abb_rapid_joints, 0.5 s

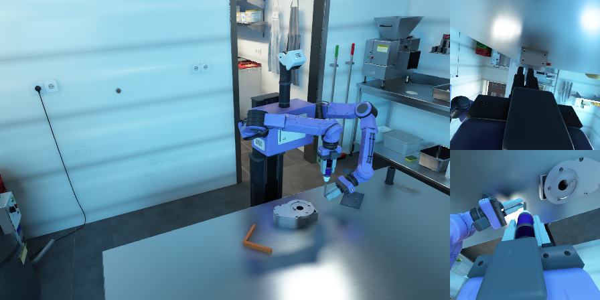R joints 125 26 65 101 -33 -92 108, 464 -60 233, -1 0 -100, -27 -96 0, 35. L joints 108 15 34 89 46 -52 64, 466 -39 78, -22 -85 -48, 97 -26 0, 9. Torso joints 699. Base. Camera 1367 -1051 964, -81 41 -43, 47 88 -5
T_ROB_R: MoveAbsJ [125.0,25.6,64.9,100.9,-32.8,-92.5,108.2], vmax, fine, tool0;
T_ROB_R: g_MoveTo 35.0;
T_ROB_L: MoveAbsJ [107.5,15.5,34.2,88.7,46.2,-52.0,63.8], vmax, fine, tool0;
T_ROB_L: g_MoveTo 8.6;
Set_torso [698.9];
Set_base [0.0,0.0,0.0];

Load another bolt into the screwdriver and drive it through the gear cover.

T_ROB_R: MoveAbsJ [126.2,29.2,64.2,102.5,-32.4,-93.8,106.8], vmax, fine, tool0;
T_ROB_R: g_MoveTo 25.0;
T_ROB_L: MoveAbsJ [109.5,7.3,28.9,75.4,36.2,-78.2,72.9], vmax, fine, tool0;
T_ROB_L: g_MoveTo 9.3;
